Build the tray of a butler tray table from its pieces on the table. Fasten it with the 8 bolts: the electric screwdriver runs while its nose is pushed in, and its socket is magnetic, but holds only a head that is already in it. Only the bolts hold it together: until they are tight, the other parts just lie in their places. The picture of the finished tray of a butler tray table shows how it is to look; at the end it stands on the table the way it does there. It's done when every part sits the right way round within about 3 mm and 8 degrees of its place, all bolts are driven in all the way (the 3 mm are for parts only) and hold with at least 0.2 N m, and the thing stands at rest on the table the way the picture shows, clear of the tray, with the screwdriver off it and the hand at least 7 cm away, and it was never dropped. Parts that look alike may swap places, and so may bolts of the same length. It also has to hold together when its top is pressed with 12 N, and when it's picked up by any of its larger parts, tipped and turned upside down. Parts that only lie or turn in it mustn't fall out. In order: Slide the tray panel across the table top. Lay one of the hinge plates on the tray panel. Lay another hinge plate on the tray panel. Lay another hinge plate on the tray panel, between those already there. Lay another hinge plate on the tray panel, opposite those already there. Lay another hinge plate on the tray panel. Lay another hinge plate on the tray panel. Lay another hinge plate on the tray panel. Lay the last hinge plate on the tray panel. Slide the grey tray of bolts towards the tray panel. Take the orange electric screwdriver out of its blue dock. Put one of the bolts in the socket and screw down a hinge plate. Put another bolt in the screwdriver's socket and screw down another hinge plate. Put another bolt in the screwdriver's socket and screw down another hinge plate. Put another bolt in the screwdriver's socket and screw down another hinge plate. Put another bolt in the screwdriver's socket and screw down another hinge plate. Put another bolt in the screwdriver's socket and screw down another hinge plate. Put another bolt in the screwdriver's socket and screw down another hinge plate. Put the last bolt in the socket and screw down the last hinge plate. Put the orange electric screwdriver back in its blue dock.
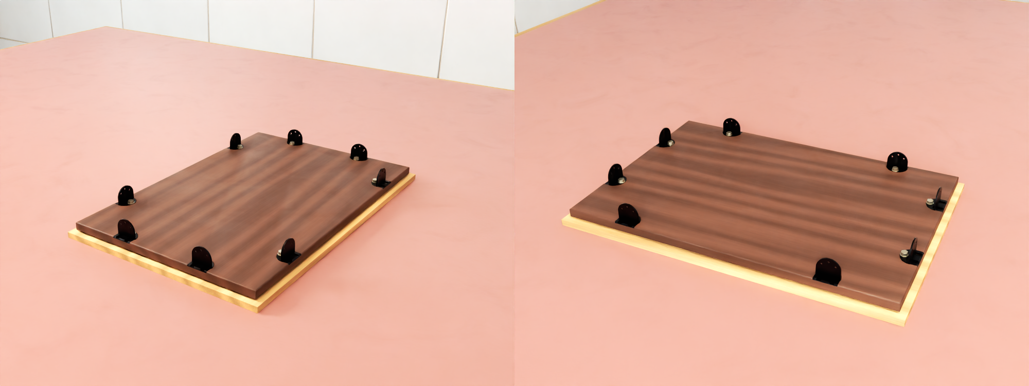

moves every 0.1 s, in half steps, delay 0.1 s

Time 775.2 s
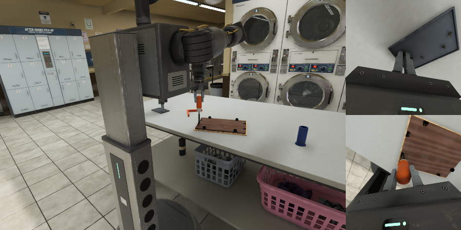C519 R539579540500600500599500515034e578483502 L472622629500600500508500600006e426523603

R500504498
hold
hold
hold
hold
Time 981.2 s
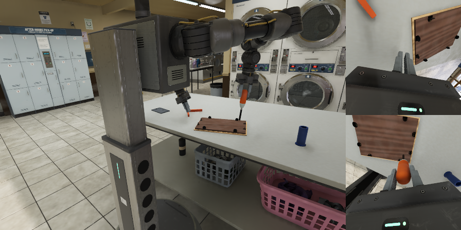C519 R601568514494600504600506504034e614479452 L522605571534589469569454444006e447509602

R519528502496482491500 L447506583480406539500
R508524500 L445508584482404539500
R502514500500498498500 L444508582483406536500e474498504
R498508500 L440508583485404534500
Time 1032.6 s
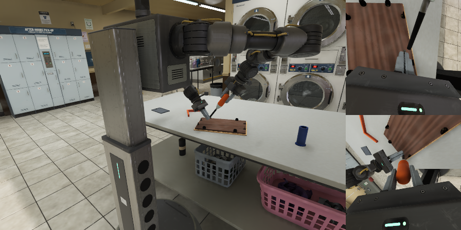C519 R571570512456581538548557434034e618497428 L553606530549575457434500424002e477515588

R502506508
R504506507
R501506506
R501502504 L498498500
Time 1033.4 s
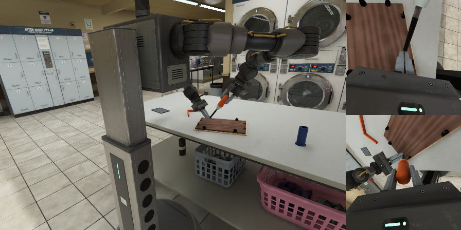C519 R571572514456581538548557434034e618498430 L553605530549575457434500424002e476515588

hold
hold
hold
hold
R500498500
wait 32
R498498500
R496498501
R495500503
R497500503503494497500
R497500503516472488500
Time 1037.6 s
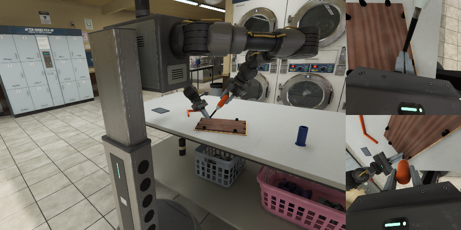C519 R571572514456581538548557434034e618498430 L553605530549575457434500424002e476515588

R498498500530448477500
R498498500540430469500
R498498500545420463500
R498498500547416461500e501488504
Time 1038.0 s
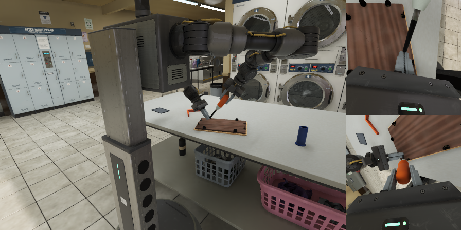C519 R571572515456581538573557463034e618498431 L553605530549575457434500424002e476515588

R498498500547416461500
R498498500545420463500
R498500500540426467500
R498498500531444475500
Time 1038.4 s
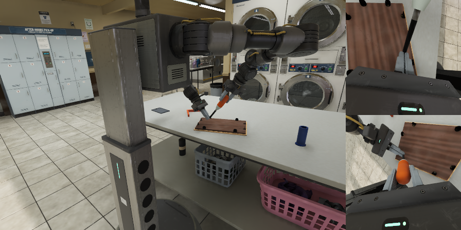C519 R571572515456581538589536527034e618496431 L553605530549575457434500424001e476515588

R500498500521462483500
R500498500512482491500
hold
hold
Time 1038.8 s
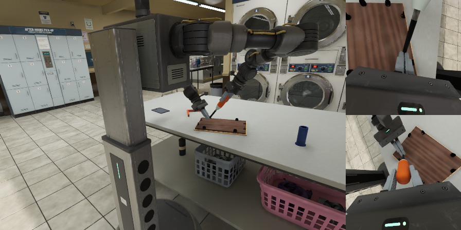C519 R571572515456581538580517557034e618495432 L553605530549575457435500424002e476515588

hold
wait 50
L500500498500500500514
L500500498500500500506
hold
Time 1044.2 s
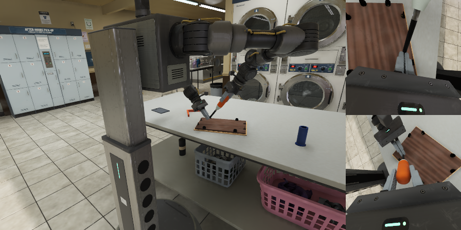C519 R571572515456581538580517557034e618495432 L553605530549575457435500424002e476515588

hold
R498498498
hold
R502494498500498500500 L497498503
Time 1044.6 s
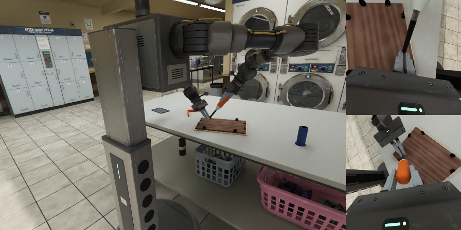C519 R571572515456581539580516557034e618496431 L553605530549575457435500424005e477515588

R505488495 L493490506
R515478493498500500500 L485482516500498500500
R527470494495504497500 L474478528497494505500
R541468501490508494500 L460478544494486511510
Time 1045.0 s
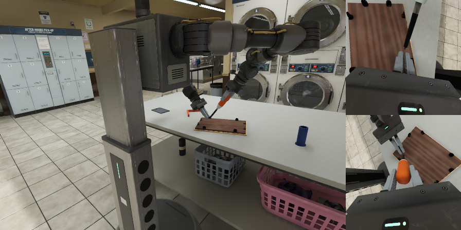C519 R573570514456582537580517557034e618494431 L551603532550576457435499424005e475513589

R552472513483512489500e499456531 L449480558490474519500
R561480527477514487500 L440490573486464528500
R570490540474518483500 L434504582481456533500
R577500544471520480500 L432512589480448537500
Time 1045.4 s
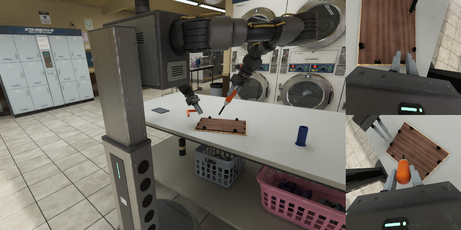C519 R584565517465589530586517548034e618486436 L541600544546579460452485413015e466507595

R580498548471522478500 L432510591482446537500
R575500545472524477500 L431510587483446536500
R573504543474524477500 L429512585485444534500
R571508542476522477500 L429510585487442534500
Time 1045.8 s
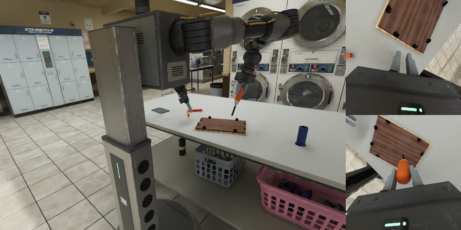C519 R600566526482597515594512531034e613480454 L527603562539586466494465406015e453506601

R562516540479520478500 L429512587487442534500e451486517
R550524532484516481500e455504582 L430512589488442531500
R534530523489512486500 L425512588488442531500
R521524514494506489500 L423508589490440529500e453490508
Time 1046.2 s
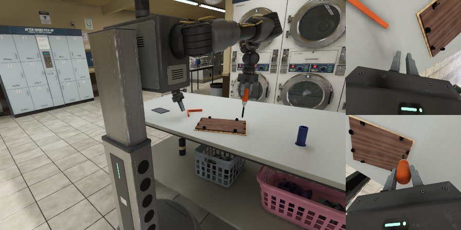C519 R611570533496600503598503518034e605480473 L513605580532591473539461417015e442504604

R507522505 L425510588492438528500
R502514500 L429512585494438528500
R500508498 L429512585494438528500
L435510584495438526500
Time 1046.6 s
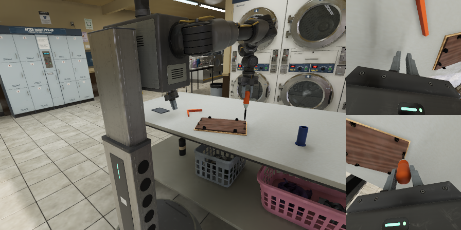C519 R613574535500600501599500516034e602481478 L497607598524595479577468445015e433503606

L435510584497438523500
L433510585499436523500
L432508589501436522500
L434508588503434522500e496502501
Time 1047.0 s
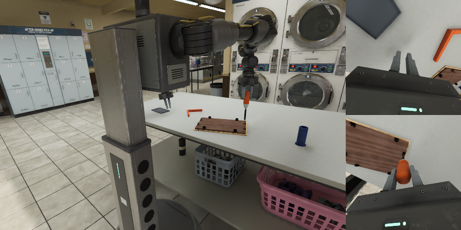C519 R613574535500600501599500516034e602482478 L484609615516598485597482485015e428504606

L435514586504436520500
L435514586504436518500
L431510587506436517500
R498498500 L433506585507438515500
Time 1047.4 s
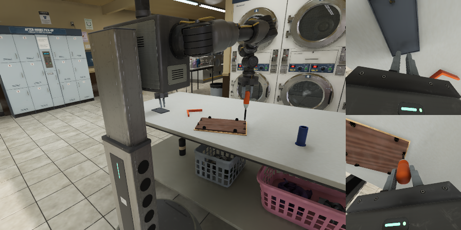C519 R613574535500600501599500516034e602482478 L471612633508599493595495530015e427505606

L441506575507444513500
L452506562506454509500
L466504542506470507500
L479500525505482505500
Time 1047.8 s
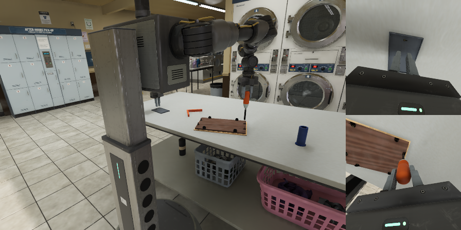C519 R613574535500600501599500516034e602482478 L460613648502600498578500562015e430510605

L490500510
L497498503
hold
L500498500500500500500
hold
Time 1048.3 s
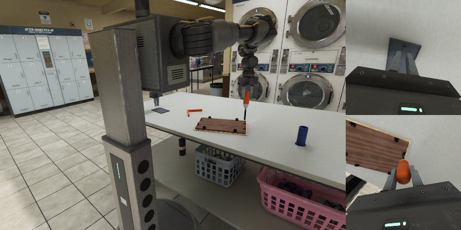C519 R613574535500600501599500516034e602482478 L458613650500600500575500567015e431510604

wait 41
L500502500500502500500
L498506500500506500500
L495510503500510500500
L493516506500516500500
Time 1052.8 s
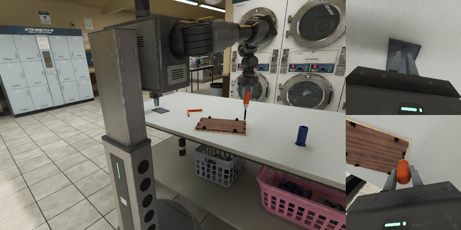C519 R613574535500600501599500516034e602482478 L458614650500600500576500565015e431511604

L493524508500520500500
L495528505500520500500
L495528503500516500500
L499520504
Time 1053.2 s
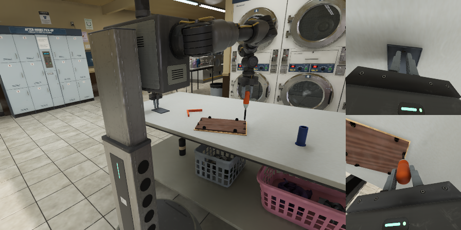C519 R613574535500600501599500516034e602482478 L456619651500600499584500554015e435515603

L498514502
L498508502
L500504502
L500502502
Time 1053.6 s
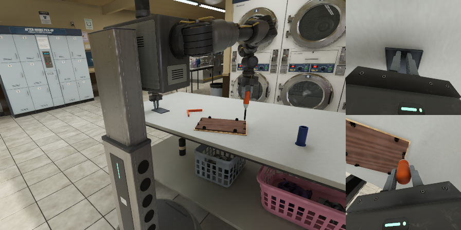C519 R613574535500600501599500516034e602482478 L456621652500600499585500552015e437518602

hold
L498500498
L498500498500500500485
hold
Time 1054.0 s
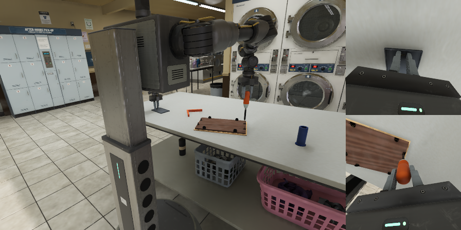C519 R613574535500600501599500516034e602482478 L456622652500600500585500552016e438519602

hold
hold
hold
hold
hold
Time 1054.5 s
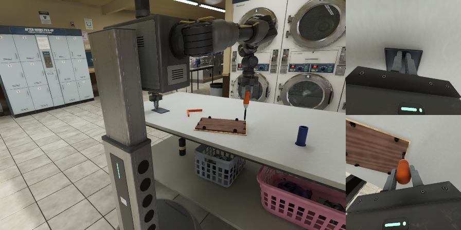C519 R613574535500600501599500516034e602482478 L456622652500600500585500552010e438518602

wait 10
L501500496
L501500494
L502498491
L502498489
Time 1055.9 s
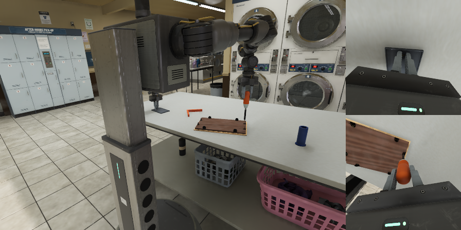C519 R613574535500600501599500516034e602482478 L456622651500600499585500552010e437518602

L502498491
L501498494500500500514
L500498498500500500505
hold
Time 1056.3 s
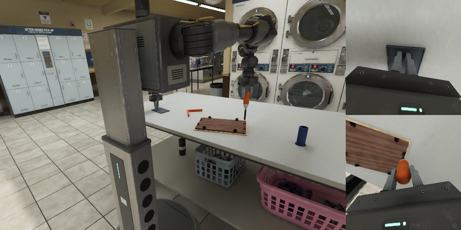C519 R613574535500600501599500516034e602482478 L457621650500600499585501552017e435517602

L500500500
hold
hold
hold
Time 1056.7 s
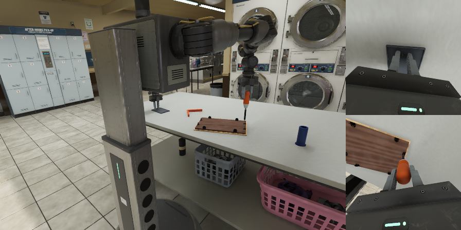C519 R613574535500600501599500516034e602482478 L457622650500600499585500552015e435517602

hold
L500498500
L500492498
L500486500502496500500
L500482500502484500500
L500480502500466500500
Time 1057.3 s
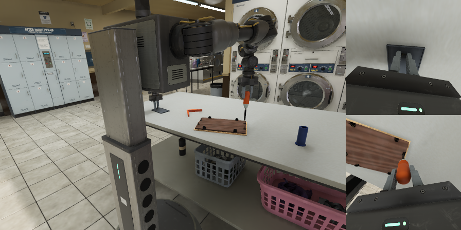C519 R613574535500600501599500516034e602482478 L457620650500600500585500553015e434516603

L500482502498442500500
L501486504500422500500
L502494502500406500500
L503498503500396500500
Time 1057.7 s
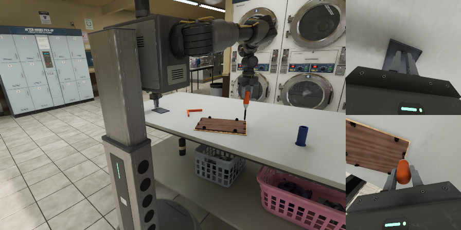C519 R613574535500600501599500516034e602482478 L457617650500600500560500580015e433515603

L505500503500392500500
L504502501500396500500
L505500503500404500500
L502500502500420500500
